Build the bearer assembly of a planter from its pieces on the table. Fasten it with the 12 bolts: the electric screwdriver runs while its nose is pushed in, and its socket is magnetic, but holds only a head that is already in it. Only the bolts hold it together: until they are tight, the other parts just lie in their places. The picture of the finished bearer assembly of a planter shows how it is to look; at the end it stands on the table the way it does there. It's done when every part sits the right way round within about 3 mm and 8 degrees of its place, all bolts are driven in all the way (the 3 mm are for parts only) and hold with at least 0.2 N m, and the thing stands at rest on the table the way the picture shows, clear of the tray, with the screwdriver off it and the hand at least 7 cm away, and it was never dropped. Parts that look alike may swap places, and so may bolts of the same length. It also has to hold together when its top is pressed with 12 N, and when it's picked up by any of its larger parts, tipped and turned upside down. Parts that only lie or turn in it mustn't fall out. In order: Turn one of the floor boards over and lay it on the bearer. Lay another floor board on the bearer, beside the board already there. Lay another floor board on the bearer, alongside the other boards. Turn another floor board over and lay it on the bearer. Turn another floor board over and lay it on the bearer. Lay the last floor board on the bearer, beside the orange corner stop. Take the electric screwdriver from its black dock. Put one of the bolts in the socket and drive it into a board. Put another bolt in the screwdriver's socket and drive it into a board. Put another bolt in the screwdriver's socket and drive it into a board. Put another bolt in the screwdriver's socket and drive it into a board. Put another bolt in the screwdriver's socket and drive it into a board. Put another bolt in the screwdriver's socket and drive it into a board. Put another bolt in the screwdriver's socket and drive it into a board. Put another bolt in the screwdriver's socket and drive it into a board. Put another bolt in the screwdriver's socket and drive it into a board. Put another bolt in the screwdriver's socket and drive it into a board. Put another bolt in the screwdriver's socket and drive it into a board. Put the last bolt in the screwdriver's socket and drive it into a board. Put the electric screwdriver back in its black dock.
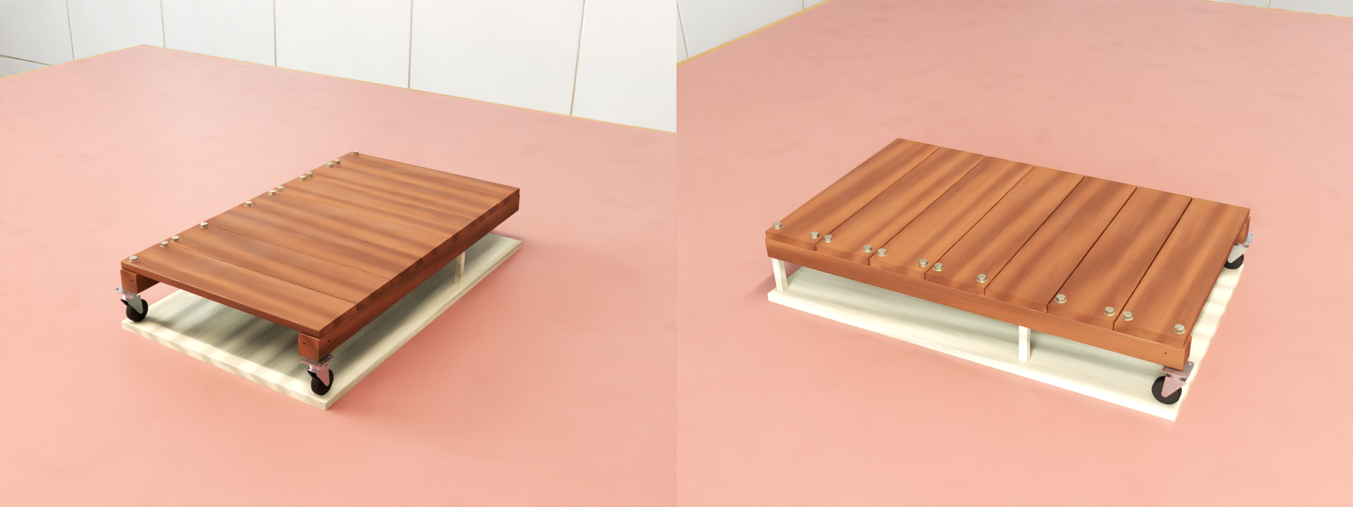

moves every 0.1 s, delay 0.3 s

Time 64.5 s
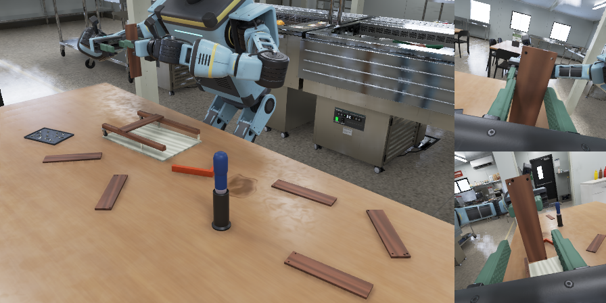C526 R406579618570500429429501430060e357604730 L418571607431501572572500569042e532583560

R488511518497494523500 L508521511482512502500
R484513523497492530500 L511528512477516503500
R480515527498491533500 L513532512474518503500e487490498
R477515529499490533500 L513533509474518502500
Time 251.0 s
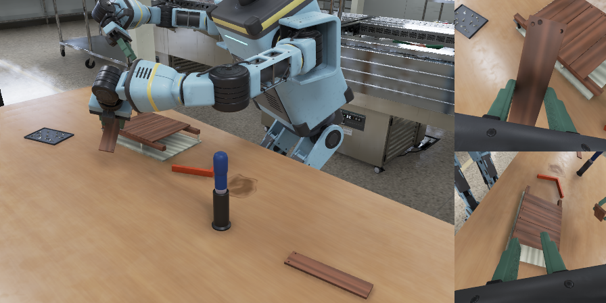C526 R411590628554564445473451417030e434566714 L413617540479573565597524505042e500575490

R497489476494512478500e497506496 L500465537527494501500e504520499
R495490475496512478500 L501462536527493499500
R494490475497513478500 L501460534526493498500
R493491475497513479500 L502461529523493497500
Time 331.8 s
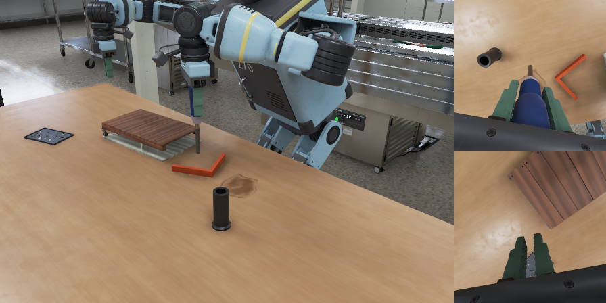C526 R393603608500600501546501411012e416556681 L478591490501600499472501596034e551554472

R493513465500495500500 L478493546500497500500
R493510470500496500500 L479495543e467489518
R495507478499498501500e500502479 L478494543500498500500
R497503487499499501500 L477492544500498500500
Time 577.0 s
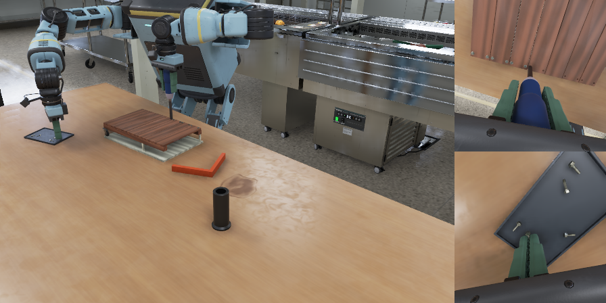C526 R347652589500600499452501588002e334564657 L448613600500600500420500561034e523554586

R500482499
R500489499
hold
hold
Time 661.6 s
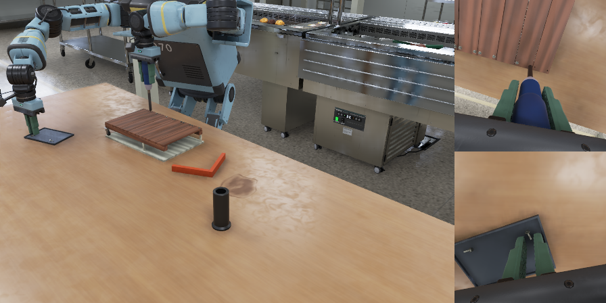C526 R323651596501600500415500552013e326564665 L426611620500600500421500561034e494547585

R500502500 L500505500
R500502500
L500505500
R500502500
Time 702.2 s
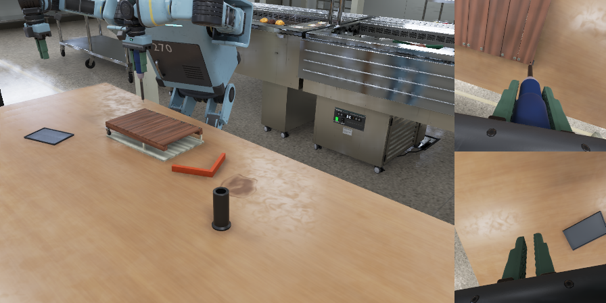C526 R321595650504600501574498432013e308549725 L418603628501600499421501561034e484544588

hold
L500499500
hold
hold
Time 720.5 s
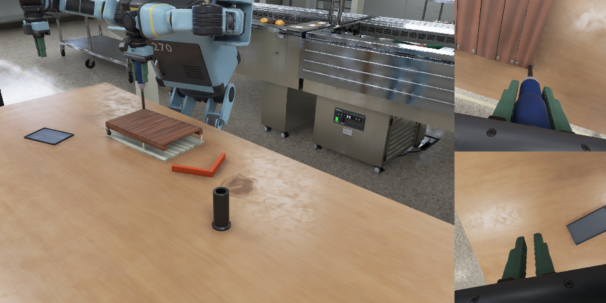C526 R320594651500600500574500432013e308551726 L418612627500600501420499561034e484551587

L511502488513500511500
L510503489513500511500
L508502490511500509500
L506501492508500506500
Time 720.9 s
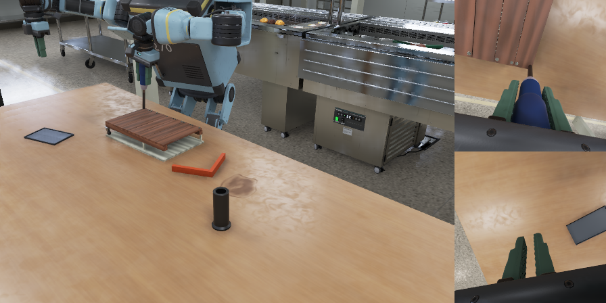C526 R320594651500600500574500432013e308551726 L422612623486597518422478559034e501559583

L504499495504500503500
L502498497
L500492499499500499500e498491500
L500486499496500497500
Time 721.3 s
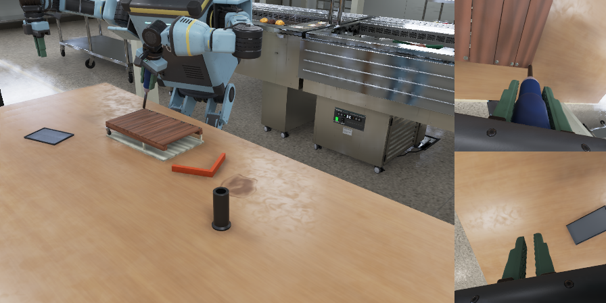C526 R320594651500600500574500432013e308551726 L425614618474590534426459553034e515567584

L501483499
L503482497
L512481485499499499500
L522483473498499498500
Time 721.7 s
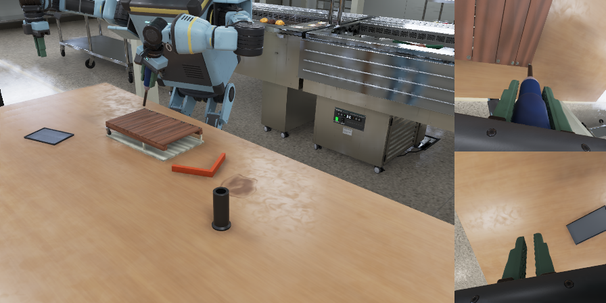C526 R320593651500600500574500432013e308550726 L426610617475591532426460554034e515564584

L528489464497498497500
L530494460497498497500
L530496460497498497500e526496508
L530496461496498497500
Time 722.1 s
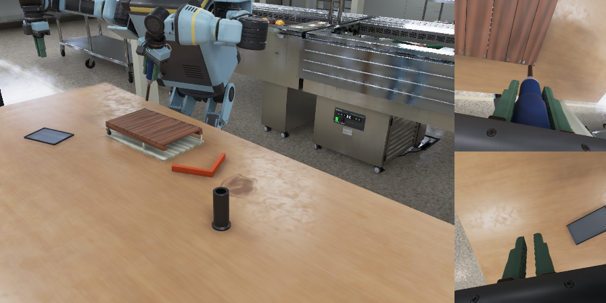C526 R320594651500600500574500432013e308550726 L431603611476593530425463554034e520560585

L530496461496498496500
L530497462496498496500
L532495461495498496500
L534496462496497496500
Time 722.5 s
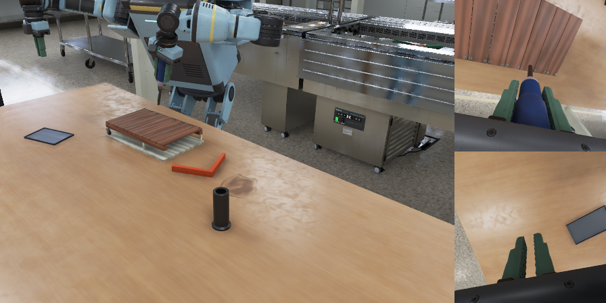C526 R320593651500600500574500432013e308549727 L444600593479595524421469554034e532559588

L535496462496497496500
L533496463495498496500e512495506
L530497462495498496500
L528497461496497495500
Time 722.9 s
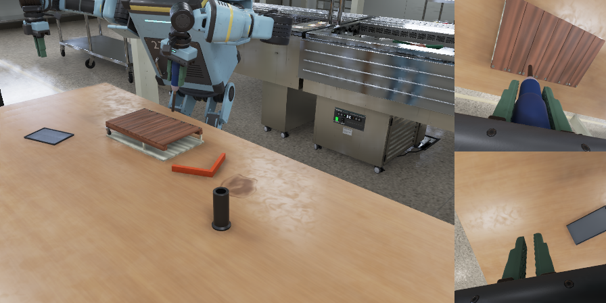C526 R320594651500600500574500432013e308549727 L458599577484597518418477552034e539559591

L529497460496497495500
L530498461496498496500
L532499462496498496500
L533499463496497496500
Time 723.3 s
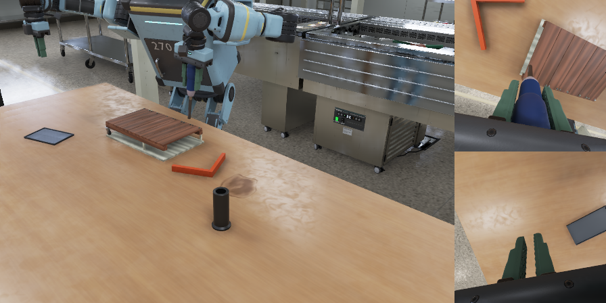C526 R320594651500600500574500432013e308550727 L472598560490599512415485550034e543557593

L532499462496498496500e497495499
L531499461496498496500
L527498464497498497500
L523496469497499498500
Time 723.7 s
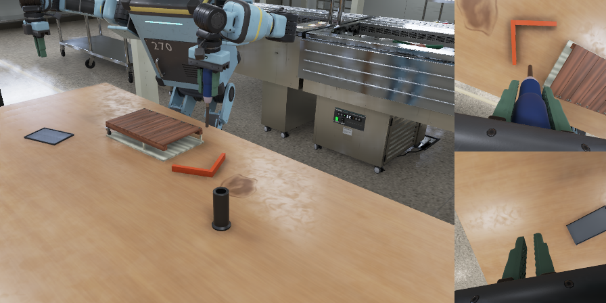C526 R320594651500600500574500432013e308550727 L486597543495600506412493548034e543557593

L517496478498499498500
L510497487
L504498494499500499500
hold
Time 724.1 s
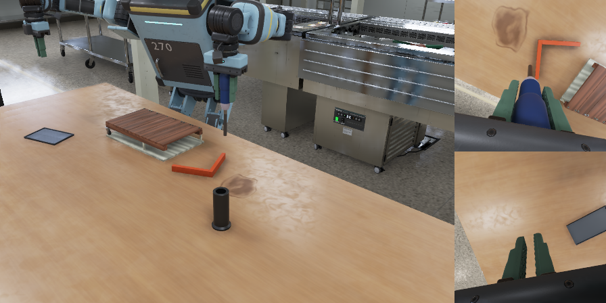C526 R320594651500600500574500432013e308550726 L499597527499600502411498546034e539555591

hold
hold
hold
hold
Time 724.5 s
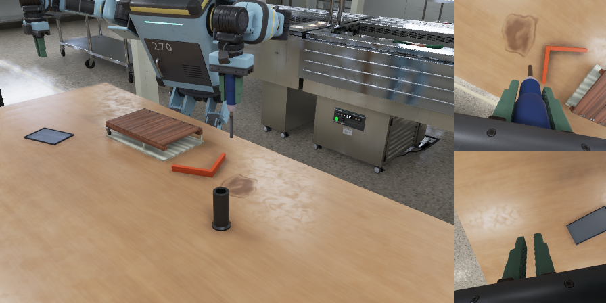C526 R320594651500600500574500432013e308550726 L502596524501600501411500545034e537555590

hold
B501503499
B504507497
B508512495
B511517493
B513521490
B515525489
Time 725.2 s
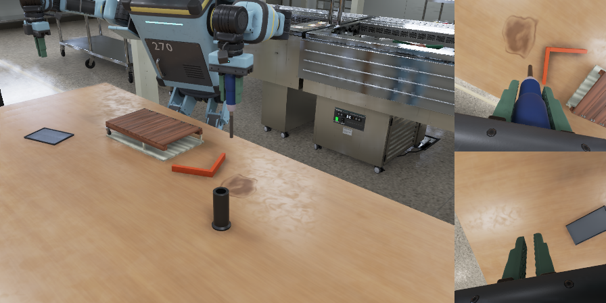C526 R320594650500600500573500432013e309550726 L502596522501600501411501546034e537555589

B517528487
B519531486
B520533485
B521535485
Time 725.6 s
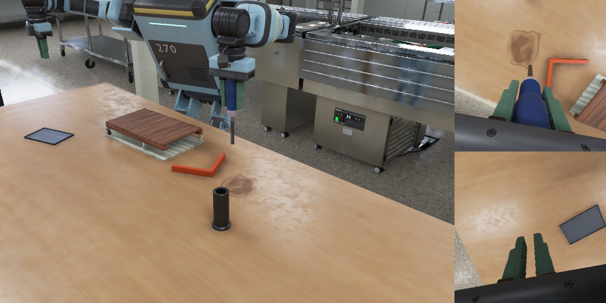C526 R325594644500600500571500430013e315550721 L502596511501600501412500548034e540555578

B522536484
B523536484
B522535484
B521534485
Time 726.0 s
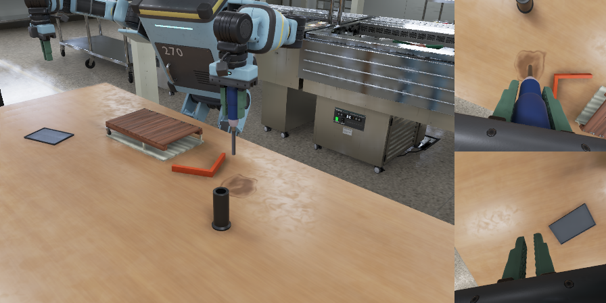C526 R332594636500600500568500426013e325550713 L503596494501600501415500552034e543555560

B520533485
B519531486
B517528488
B515524490
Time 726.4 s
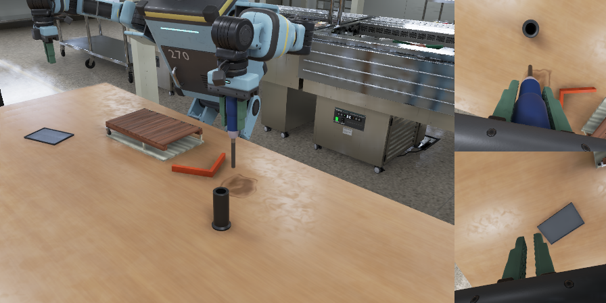C526 R338594626500600500564500423013e335550704 L502596477501600501417500556034e546555540

B512520491
B509516493
B507511495
B504506497
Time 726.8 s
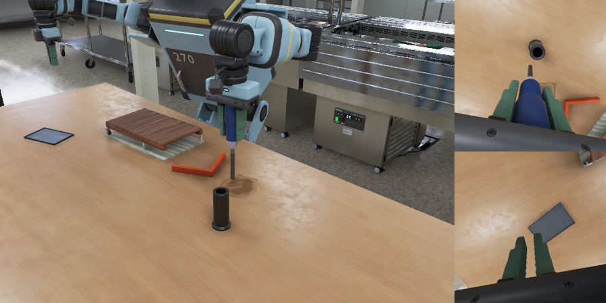C526 R343594618500600500561500421013e343550696 L501597463501600501419500559034e547555525

hold
hold
hold
hold
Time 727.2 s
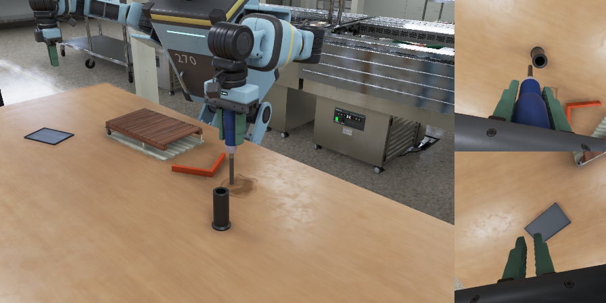C526 R345594616500600500560500420013e346550693 L501597458501600501420500560034e548555518

hold
hold
hold
hold
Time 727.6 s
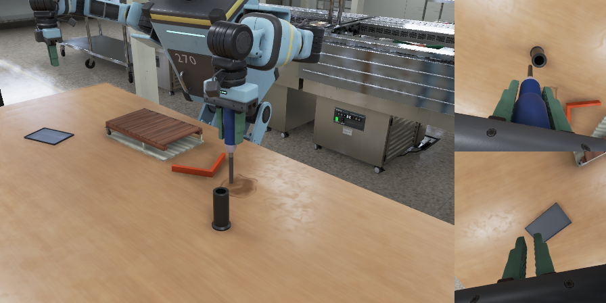C526 R345594616500600500560500420013e346550693 L501596459501600501420500560034e548555518

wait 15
L498500500
L495501501
L490504501
L484508502
L485514501
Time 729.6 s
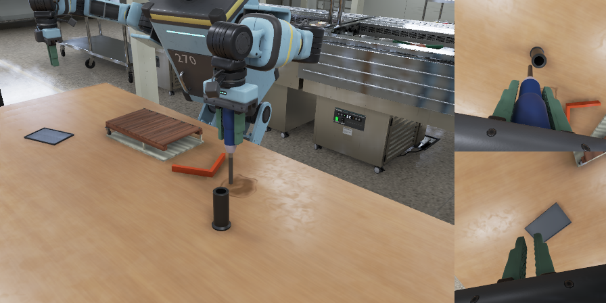C526 R345594616500600500560500420013e346550693 L500597459501600501420500560034e547555518

L492521500
L499525500
L501527501
L501528501
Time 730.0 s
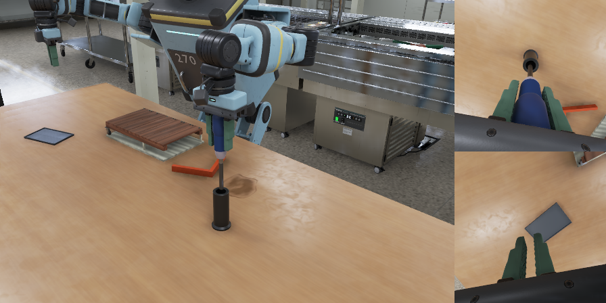C526 R344594616500600500560500420013e346550693 L494602459501600501420500560034e544556517

L501527501
L500524500
L500519499
L500513499
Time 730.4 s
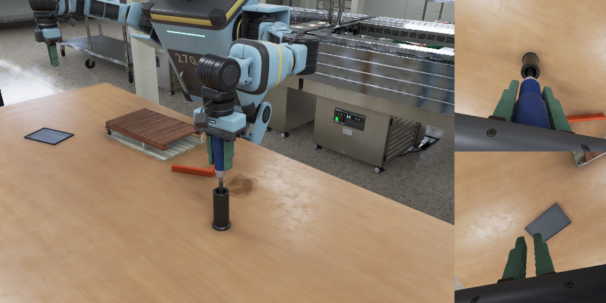C526 R345594616500600500560500420013e346550693 L495614459501600501420500560034e545562517

L500508500
L500505501
L500501500
hold
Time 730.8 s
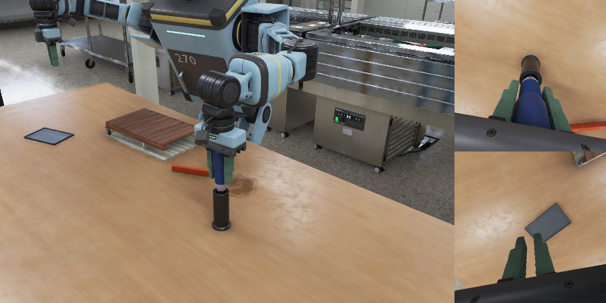C526 R345594616500600500560500420013e346550693 L495622459501600501420500560034e545565517

hold
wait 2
L499501500
L499502500
L500503500
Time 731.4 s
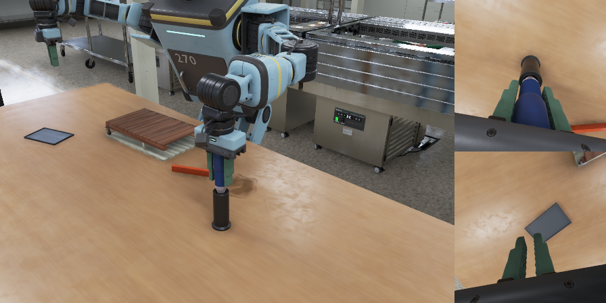C526 R345594616500600500560500420013e346550693 L495623459501600501420500560034e545566517

L501503500
L501503500
L500502500
L500502500
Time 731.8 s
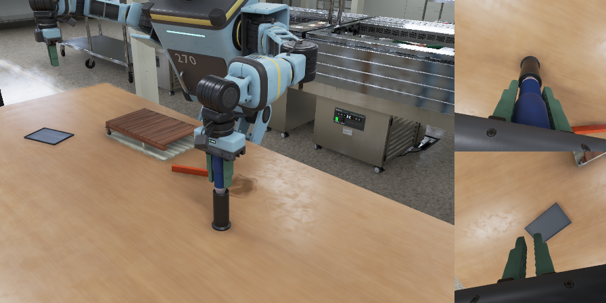C526 R345594616500600500560500420013e346550693 L494624459501600501420500560034e545566517

hold
L500502499
hold
L500499500
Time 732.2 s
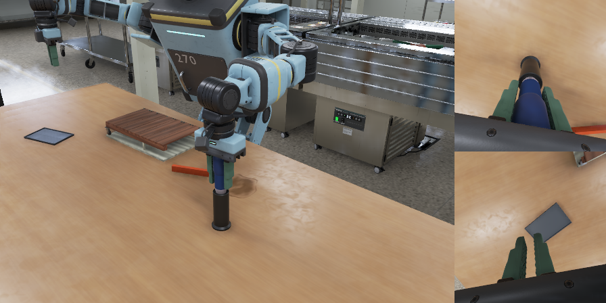C526 R345594616500600500560500420013e346550693 L495625459501600501420500560034e545567517

hold
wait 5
L499500499500500500522
hold
hold
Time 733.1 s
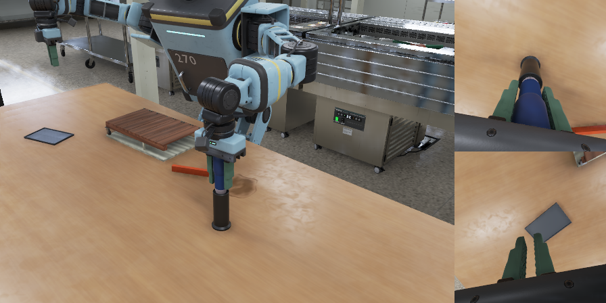C526 R345594616500600500560500420013e346550693 L495625459501600501420500560034e545567517

hold
hold
hold
L500497500
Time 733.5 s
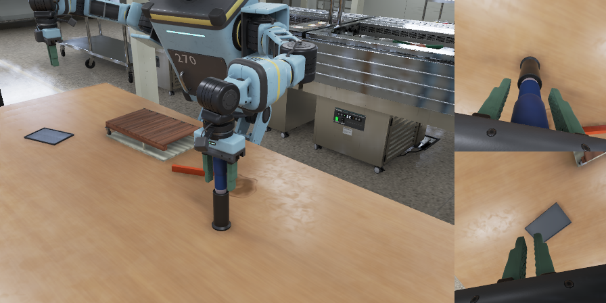C526 R345594616500600500560500420013e346550693 L494625459501600501420500560056e545567517

L501491500
L501481500
L500471501
L499464501
L498463501
L498466500
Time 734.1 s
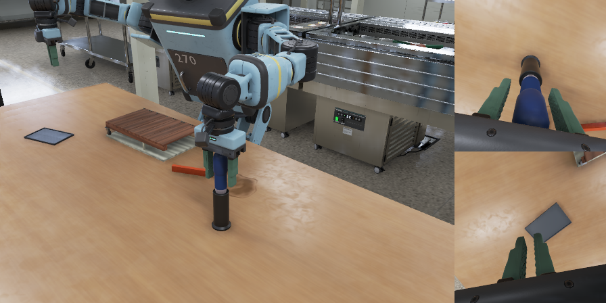C526 R345594616500600500560500420013e346550693 L495621459501600501420500560056e545565517

L500470499
L501477499
L500484500
L500492500
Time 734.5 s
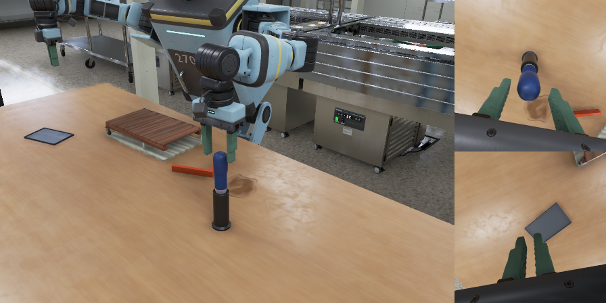C526 R345594616500600500560500420013e346550693 L494605459501600501420500560056e544559517

L500497500
hold
hold
hold
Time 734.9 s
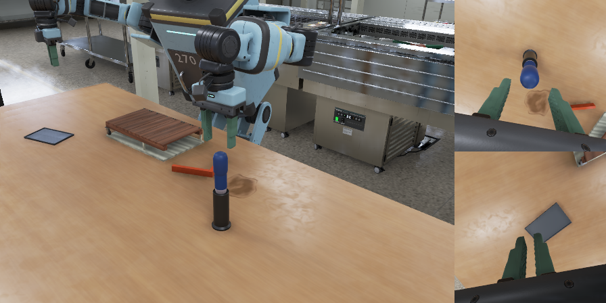C526 R345594616500600500560500420013e346550693 L494598459501600501420500560056e543556517

hold
hold
hold
hold
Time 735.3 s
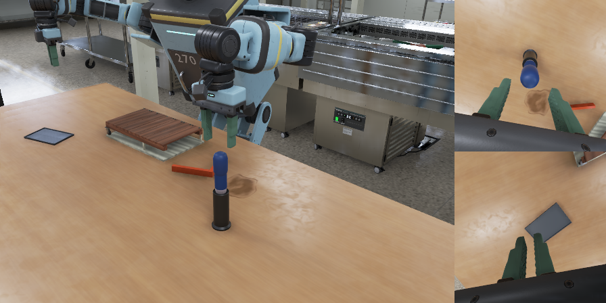C526 R345594616500600500560500420013e346550693 L494598459501600501420500560056e543556517

hold
hold
hold
hold
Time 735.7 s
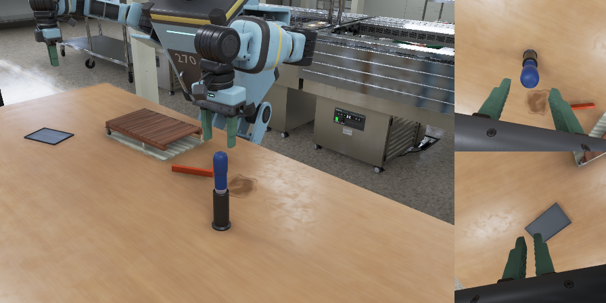C526 R345594616500600500560500420013e346550693 L494598459501600501420500560056e543556517

done
